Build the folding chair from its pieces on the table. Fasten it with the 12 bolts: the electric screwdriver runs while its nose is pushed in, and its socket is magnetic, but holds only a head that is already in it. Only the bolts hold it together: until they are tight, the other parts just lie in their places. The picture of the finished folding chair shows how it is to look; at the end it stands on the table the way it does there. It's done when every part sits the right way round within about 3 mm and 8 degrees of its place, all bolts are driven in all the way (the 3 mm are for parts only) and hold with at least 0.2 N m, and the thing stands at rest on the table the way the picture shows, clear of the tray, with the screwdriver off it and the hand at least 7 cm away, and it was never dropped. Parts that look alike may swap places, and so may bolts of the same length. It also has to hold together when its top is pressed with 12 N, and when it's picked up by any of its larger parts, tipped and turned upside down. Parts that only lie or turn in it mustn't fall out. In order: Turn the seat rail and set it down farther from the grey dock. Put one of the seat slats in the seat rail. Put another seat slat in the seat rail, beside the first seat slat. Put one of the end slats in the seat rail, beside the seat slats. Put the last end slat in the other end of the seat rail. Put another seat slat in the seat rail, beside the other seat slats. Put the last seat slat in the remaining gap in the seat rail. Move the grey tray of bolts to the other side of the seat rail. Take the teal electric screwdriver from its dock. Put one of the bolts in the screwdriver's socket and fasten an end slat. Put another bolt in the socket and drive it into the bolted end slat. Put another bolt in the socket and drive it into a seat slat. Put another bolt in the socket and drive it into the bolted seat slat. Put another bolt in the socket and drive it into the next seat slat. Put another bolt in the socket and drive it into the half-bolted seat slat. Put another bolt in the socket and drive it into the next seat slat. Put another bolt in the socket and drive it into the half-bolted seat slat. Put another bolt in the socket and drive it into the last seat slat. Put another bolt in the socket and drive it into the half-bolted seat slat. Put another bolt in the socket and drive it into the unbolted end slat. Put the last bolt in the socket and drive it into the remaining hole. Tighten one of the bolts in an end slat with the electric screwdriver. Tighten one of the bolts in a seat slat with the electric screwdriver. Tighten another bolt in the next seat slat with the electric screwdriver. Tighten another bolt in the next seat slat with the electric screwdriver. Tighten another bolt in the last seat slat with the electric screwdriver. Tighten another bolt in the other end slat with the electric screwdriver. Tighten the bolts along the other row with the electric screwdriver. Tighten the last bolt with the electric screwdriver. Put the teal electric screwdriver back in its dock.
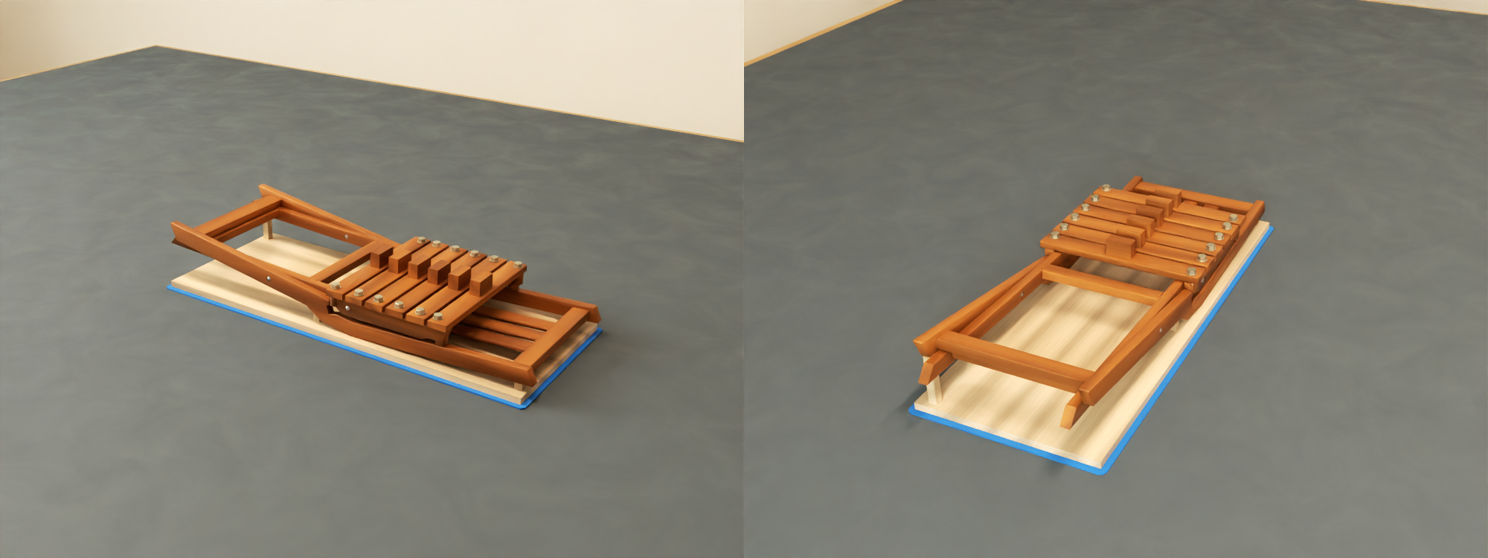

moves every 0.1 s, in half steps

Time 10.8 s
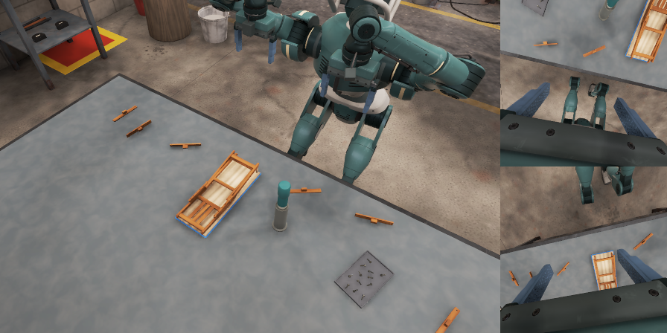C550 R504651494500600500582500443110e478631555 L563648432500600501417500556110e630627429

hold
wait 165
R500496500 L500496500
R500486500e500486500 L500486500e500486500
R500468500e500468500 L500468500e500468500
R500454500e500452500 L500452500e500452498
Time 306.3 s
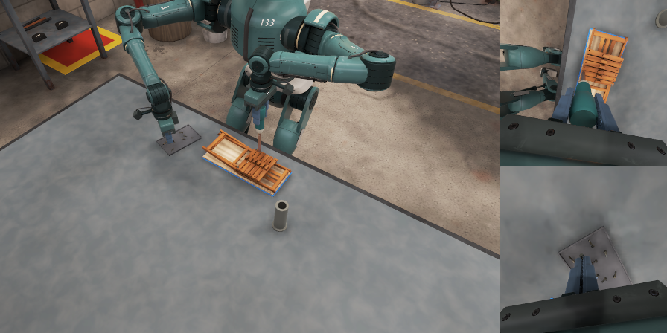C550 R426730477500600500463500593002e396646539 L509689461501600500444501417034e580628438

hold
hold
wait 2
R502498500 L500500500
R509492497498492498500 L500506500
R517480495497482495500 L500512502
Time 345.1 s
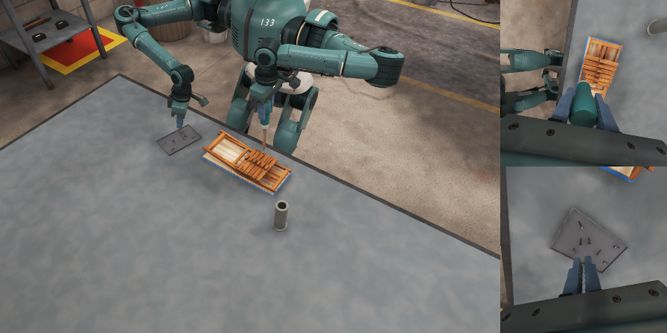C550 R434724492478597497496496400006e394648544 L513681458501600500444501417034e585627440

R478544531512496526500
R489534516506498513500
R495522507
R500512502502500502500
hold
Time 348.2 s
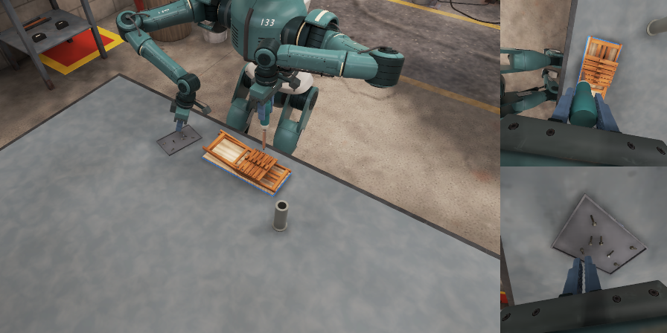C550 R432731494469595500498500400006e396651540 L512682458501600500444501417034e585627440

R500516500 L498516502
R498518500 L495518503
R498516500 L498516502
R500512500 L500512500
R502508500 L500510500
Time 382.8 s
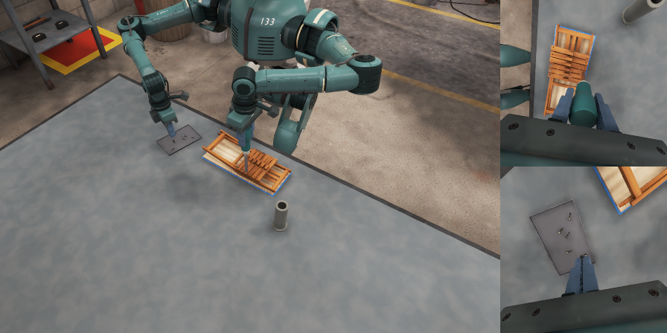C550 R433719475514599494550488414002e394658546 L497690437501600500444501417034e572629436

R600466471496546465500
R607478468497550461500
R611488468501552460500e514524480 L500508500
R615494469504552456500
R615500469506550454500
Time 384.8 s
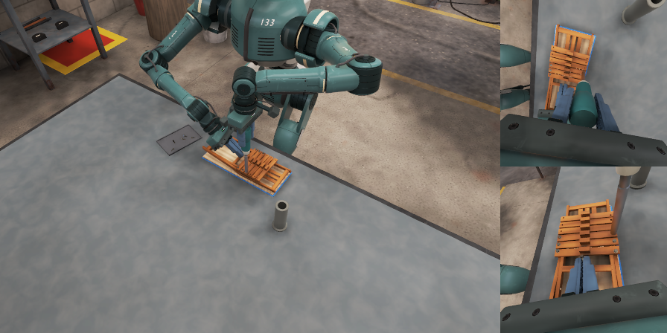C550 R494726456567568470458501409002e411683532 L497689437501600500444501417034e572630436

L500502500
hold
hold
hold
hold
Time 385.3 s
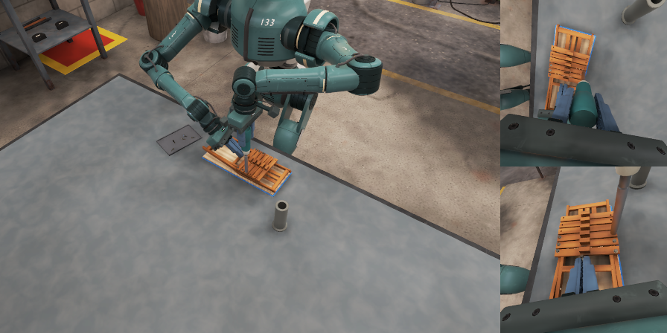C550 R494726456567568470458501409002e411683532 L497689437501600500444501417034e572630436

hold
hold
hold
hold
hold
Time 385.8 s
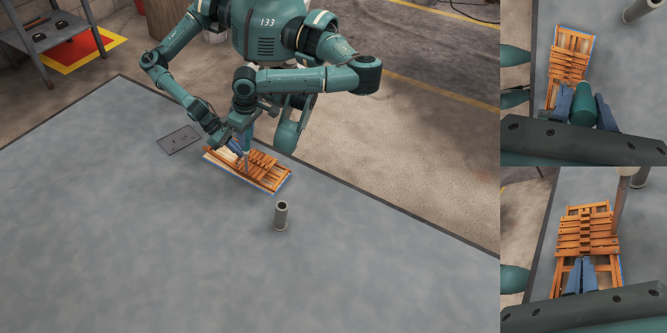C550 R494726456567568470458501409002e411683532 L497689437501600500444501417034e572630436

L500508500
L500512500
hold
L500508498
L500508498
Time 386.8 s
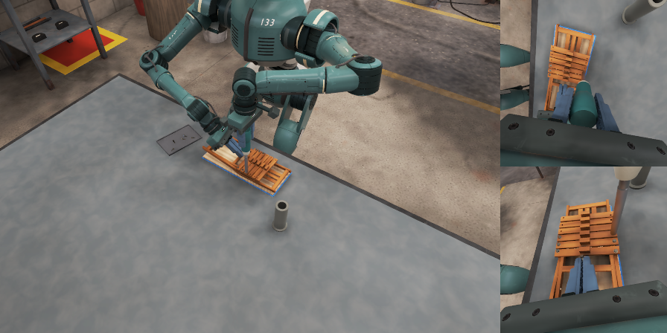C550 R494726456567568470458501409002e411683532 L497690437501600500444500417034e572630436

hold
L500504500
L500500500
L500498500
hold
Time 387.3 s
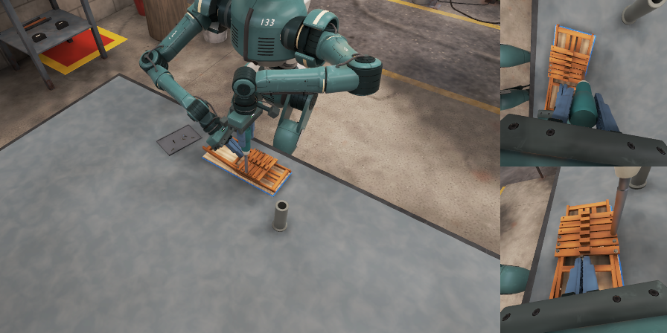C550 R494726456567568470458501409002e411683532 L497690437501600500444500417034e572630436

hold
hold
hold
hold
hold
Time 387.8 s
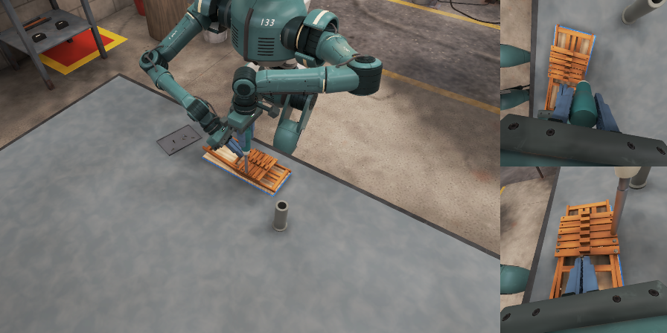C550 R494726456567568470458501409002e411683532 L497690437501600500444500417034e572630436

L500500500
L500498500
L500494500
L500488498
L498480498
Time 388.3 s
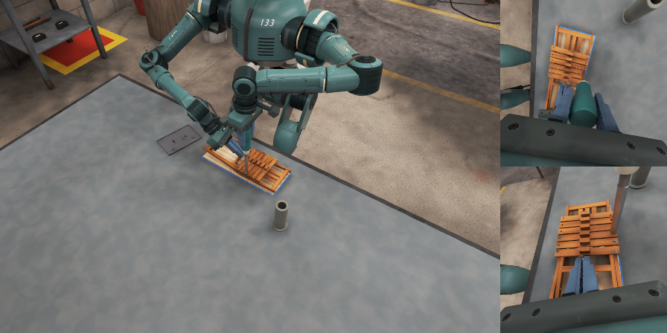C550 R494726456567568470458501409002e411683532 L497689437501600500444501417034e572630436

L498474500
L498474500
L496472499
R498502500 L494472499
R496496501 L494470497
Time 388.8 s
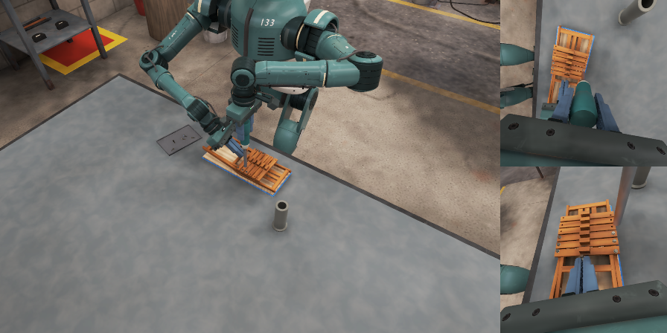C550 R494726456567568470458501409002e411683532 L496682437501600500444501417034e571627436

R486482498498500500500 L492470497
R477466490497500493500 L489468496
R464456475493500483500 L479464492
R448454461487500471500 L464458486e465476504
R436458446481500458500 L450456483
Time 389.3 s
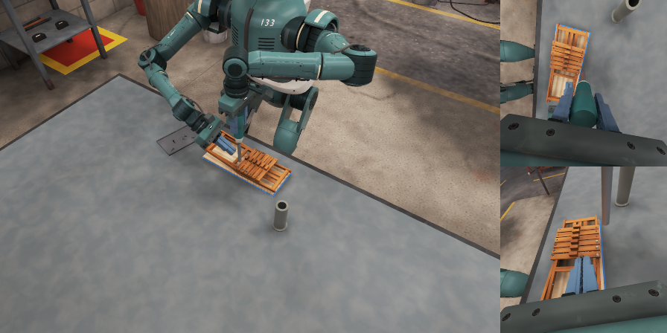C550 R485717450576555466458501409002e409684535 L491672434501600500444501417034e567623437

R432464437476500449500 L440458482
R443472439478500452500 L444468486
R459478444481500458500 L453478490
R484482455485500471500 L468488497
R504488466491502484500 L482496501
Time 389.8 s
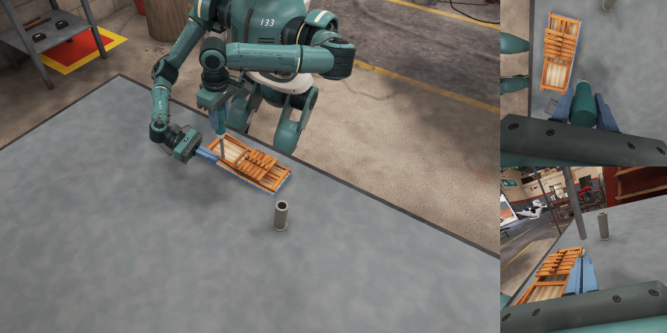C550 R474710436590518460459501409002e419695534 L479666432501600500444501417034e553620438

R516494478 L491500503
R516496489
R509498493
hold
hold
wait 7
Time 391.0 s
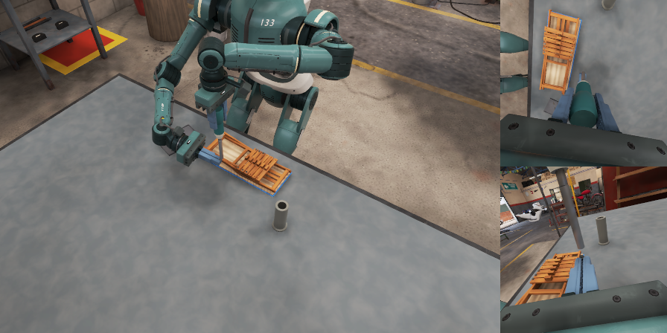C550 R477710434590517459458501409002e422695531 L478667432501600500444501417034e552620438

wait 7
L500500502
L497500504
L495502503
L493504503
L493504503
L495502503
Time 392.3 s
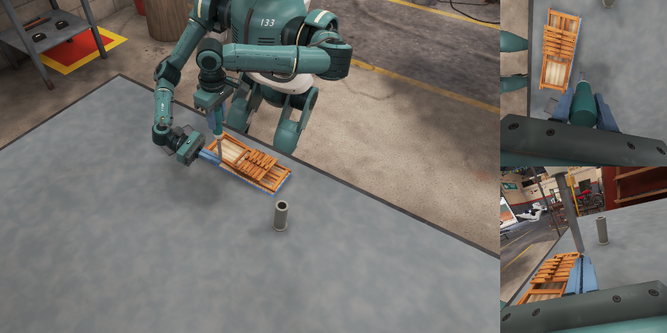C550 R477710434590517459458501409002e422695531 L477668433501600500444501417034e551620438

L497502504
L500504502
L500506502
L500506500
hold
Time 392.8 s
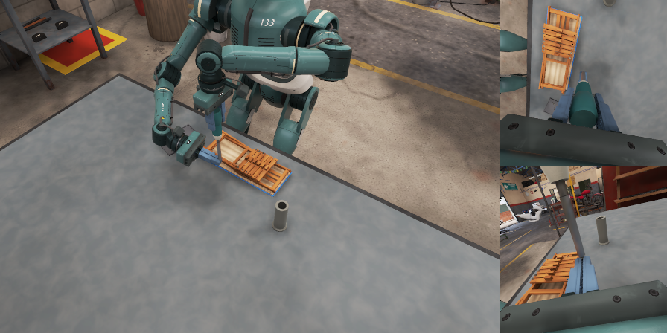C550 R477710434590517459458501409002e422695531 L476669433501600500444501417034e551621438

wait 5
L500500500
L500502500
L500504500
L500506500
L500506500
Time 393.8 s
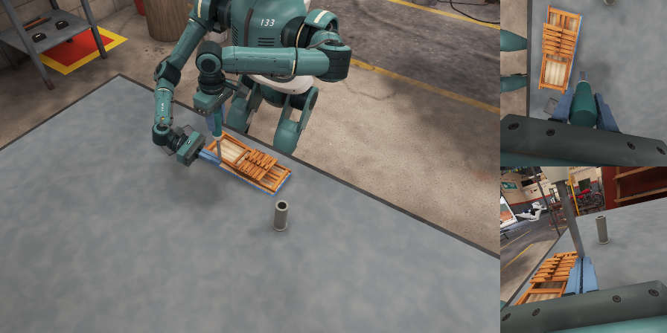C550 R477710434589518459458501409002e422695531 L476670433501600501444501417034e551621438

L500506500
hold
L502506500
L502508500
hold
hold
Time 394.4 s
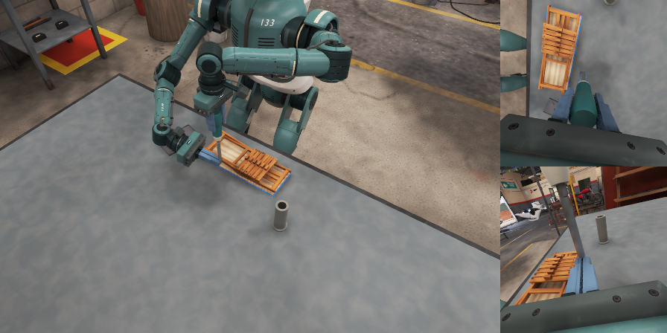C550 R477710434589518459458501409001e422695531 L476670433500600500444501417034e551621438

L500506500
hold
hold
L500504500
L500500500
L500498500
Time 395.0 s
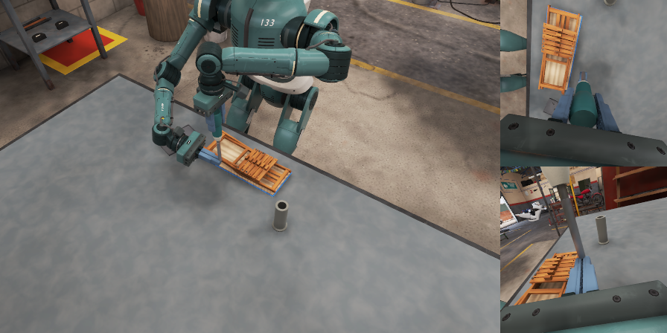C550 R477710434589518459458501409002e422695531 L476670433501600500444501417034e551621438

hold
L500500500
hold
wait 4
R500500500500498500514
R500498500500498500507
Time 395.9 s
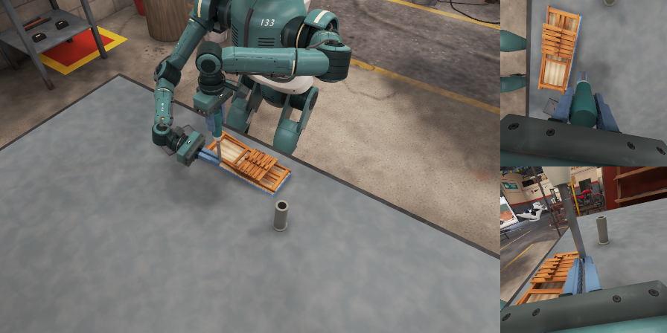C550 R477710434590518460459501409010e422695531 L476670433501600500444500417034e551621438

R500498500
hold
hold
L500498500
L500496500
R495500503 L504492501
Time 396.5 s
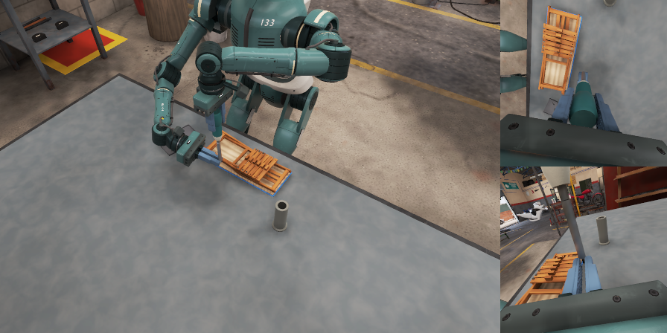C550 R477709434590518460459501409007e422695530 L477670433501600500444501417034e551621438

R489500506 L508490499
R481500515511502498500 L520490503
R474500522521504497500 L533494510
R470502533539508499500 L549502521e549496498
R468506545557510500500 L562512531
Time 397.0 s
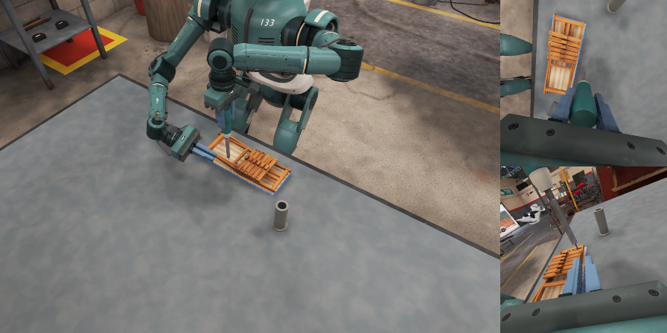C550 R471710439588525460455520413007e416693535 L485669436501600500444500417034e558620438

R468508553573516498500 L574518541
R472510556585522499500 L579520548
R474508558591530500500 L580520552
R473508560593536500500 L580522552e575512511
R473508560591540504500 L573522547
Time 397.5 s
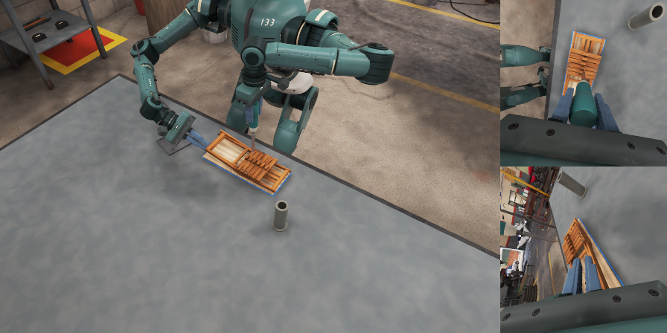C550 R464712454580552469439571464007e402679543 L505675449500600500444500417034e578624439

R473508560588544505500 L564524542
R473506560586550507500 L551524533
R473506562583554510500 L536522525
R471508562581558514500 L524516516
R471512560577560515500 L513510508
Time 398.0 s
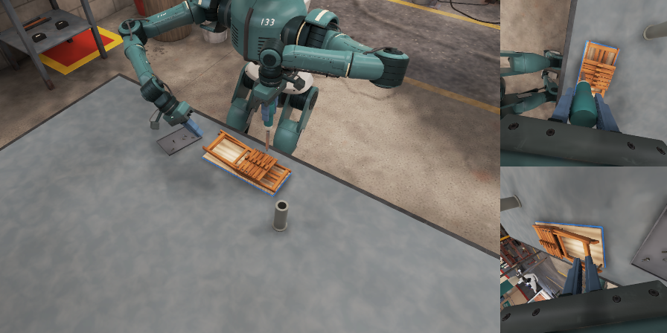C550 R456714470562577484437560548007e394662547 L516681456501600500444501417034e589628441

R471518560572564517500 L506506503
R471526562568568520500
R472538558559566522500
R475548550551558523500
R481550537537546519500
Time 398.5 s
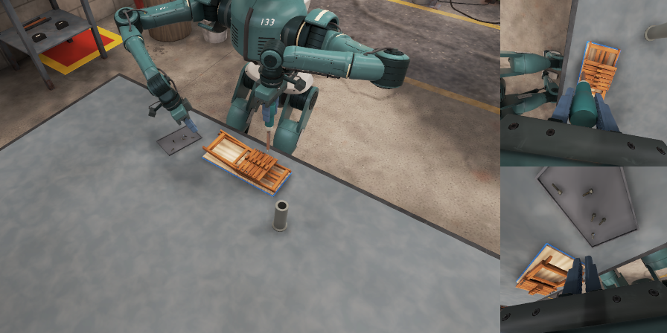C550 R449723485541591500473512595007e392652549 L516681456501600500444501417034e590629441

R487546526526532513500
R491536517515518507500e504500490
R497526508506508503500
R500512500
R502506500
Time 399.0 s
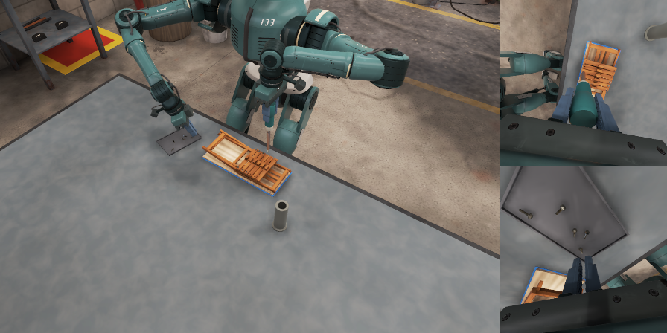C550 R448730488538593504484502599007e393652547 L516681456501600500444501417034e590629441

hold
hold
hold
hold
hold
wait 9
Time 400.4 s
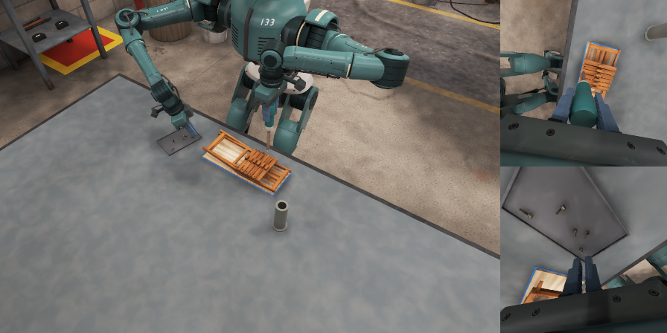C550 R448731488538593504484503599007e393653547 L516681456501600500444501417034e590629441

hold
hold
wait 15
R498502500 L500500500
R498504500 L498504500
R500510500 L498512502
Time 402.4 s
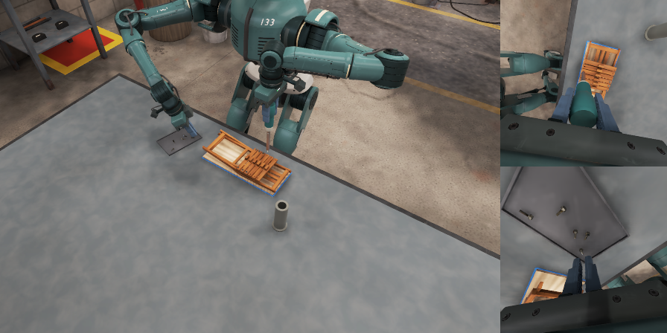C550 R448731487538593504484503599007e393653547 L516682456501600500444501417034e589629441

R500514498500502500500 L498516502
R500516498 L498516502
R502516498 L498514500
R502512500 L498512500
R500508500 L500510500
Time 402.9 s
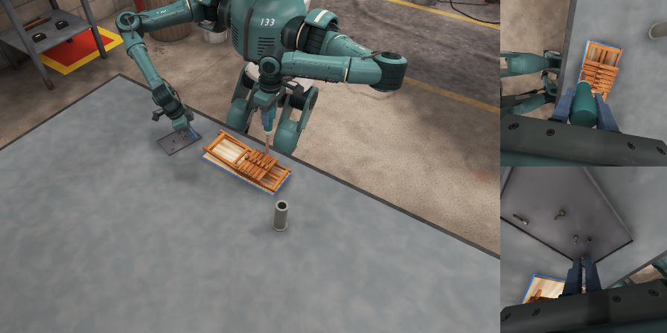C550 R448735487538593503485502599007e394655546 L515686456501600500444501417034e589630440

L500506500
L500504500
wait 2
R500500500500500500503
R500500500500500500503
R500500500500500500503
R500500500500500500503
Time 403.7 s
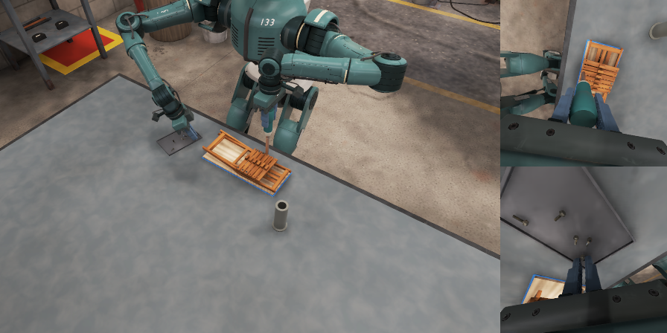C550 R448735487538593503485502599008e394655546 L515687456501600500444501417034e589631440

R500500500500500500503
R500500500500500500497
R500500502
R499502504500500502500
R497502506499500506500
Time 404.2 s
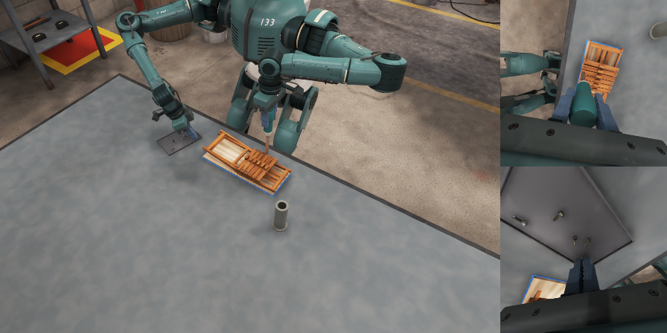C550 R448735488537593503485502599003e393655546 L515687456501600500444501417034e589631440

R497502506500500514500
R497504504498500522500
R500504502498500526500
R500504500497500530500
R500504500499500530500
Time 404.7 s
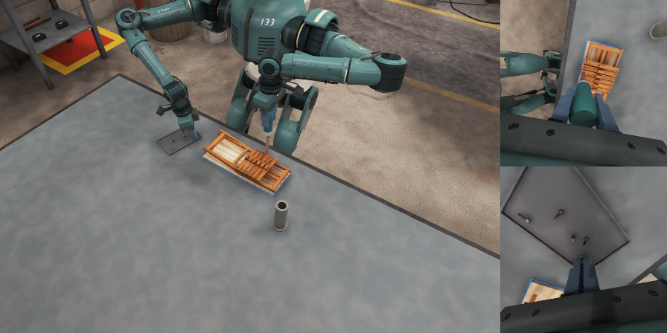C550 R447736488515599501485501599004e395650541 L515687456501600500444501417034e589631440

R500504500497500530500
R500504500498500524500
R500502500499500516500
R500502500501500508500
R500502500500500502500
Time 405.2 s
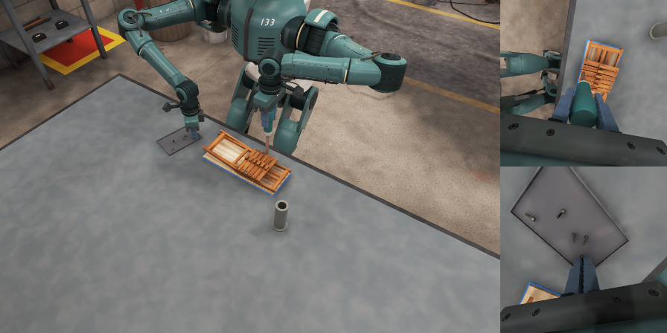C550 R447736488499600500485500599004e399647534 L515687456501600500444501417034e589631440

hold
hold
R500502500500500500495
hold
hold
hold
